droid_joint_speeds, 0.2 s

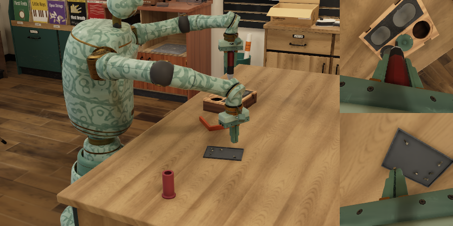R joints 111 37 -120 73 128 -76 -71, 617 -279 56, 4 7 -100, -84 -54 -7, 2. L joints 109 37 -85 79 135 -123 4, 598 241 207, 0 1 -100, -98 -17 0, 31. Torso joints 226. Base. Camera 593 -1972 855, -12 92 -38, 99 12 -3

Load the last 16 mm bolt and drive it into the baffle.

[0.07, 0.38, 0.14, 1.17, -1.14, 1.00, -0.31, 1.00, -0.03, -0.01, 0.01, -0.01, -0.04, 0.03, -0.02, 0.83, 0.003, 0.000, 0.000, 0.00]
